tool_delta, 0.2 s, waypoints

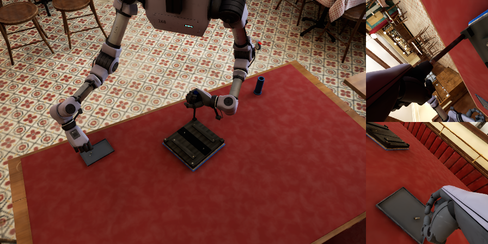R -468 1155 787, -1 100 -1, 69 0 -73, 0, tips 16 37 106, 22 55 107, 5 44 73, -11 40 65, -27 38 58. L 3 1026 966, -95 4 -31, 30 -11 -95, 0, tips 34 -64 103, 21 -39 66, 5 -38 66, -11 -33 62, -26 -31 59. Base. Camera 1205, 0 77 64, 100 0 0

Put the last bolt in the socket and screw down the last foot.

R496505504500500499504t499496502i501506503m500500502r500500502l500500502 L503499499500499501500t500499499i498494493m503492490r502492493l501490488
